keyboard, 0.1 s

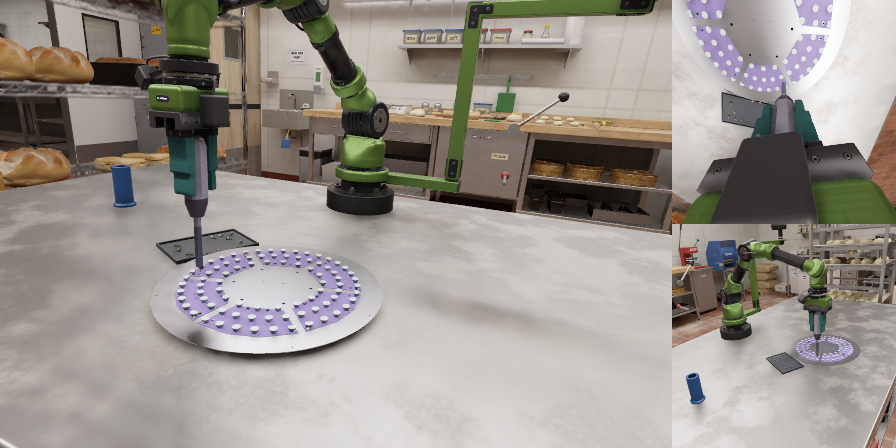R -183 119 526, -1 100 0, -37 0 -93, 30. Camera 263, 2 30 95, 100 -5 0

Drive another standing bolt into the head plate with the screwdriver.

> f2 w1 x30
